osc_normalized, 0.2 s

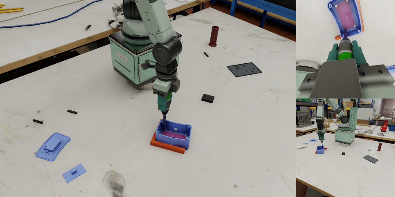R 330 -175 156, 0 0 -100, 40 -92 0, 35. Camera 875 -688 816, -59 48 -65, 63 78 0

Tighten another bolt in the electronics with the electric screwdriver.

[0.000, 0.000, -0.003, 0.000, 0.000, 0.000, 1.00]
